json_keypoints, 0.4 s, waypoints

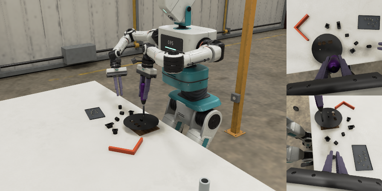R 365 -234 102, 16 52 -84, 96 -30 -1, 12. L 337 5 164, 18 0 -98, 4 -100 0, 33. Base. Camera 1081 1237 751, -48 -79 -38, -85 52 -2
{"right": {"points": [346.3, -296.0, 203.3, 349.5, -229.0, 102.4, 380.4, -238.6, 102.2]}, "left": {"points": [315.5, 4.6, 282.1, 338.0, -21.7, 164.2, 335.7, 31.6, 163.9]}, "base": [0.0, 0.0, 0.000]}

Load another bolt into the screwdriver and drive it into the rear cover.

{"right": {"points": [346.3, -295.7, 202.7, 349.4, -228.8, 101.9, 380.3, -238.3, 101.7]}, "left": {"points": [315.8, 4.7, 278.0, 337.0, -16.3, 159.8, 335.1, 26.8, 159.7]}}
